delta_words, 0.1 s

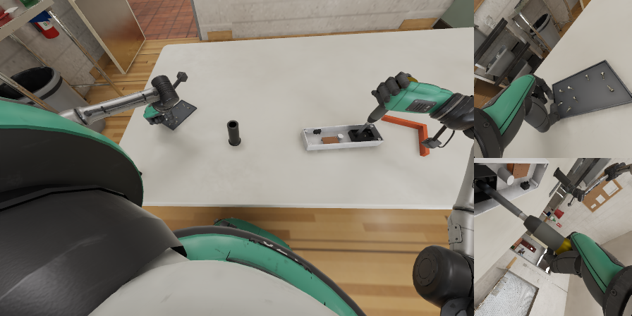R 391 313 401, -8 4 100, -99 8 -9, 0, tips 35 62 103, 20 36 70, 6 35 70, -9 31 65, -21 30 63. L -315 479 438, -3 100 2, 92 3 -40, 2, tips 17 -35 106, 18 -59 108, 7 -43 74, -10 -40 66, -22 -39 60. Base. Head 26 54. Camera 500, -5 88 48, 100 6 0

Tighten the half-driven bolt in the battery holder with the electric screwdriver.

R down 4 away 1t499503499i502508485m499509487r499511490l500510485 L right 0 open 1t500500500i500500500m500500499r500500500l500500500 B500500500
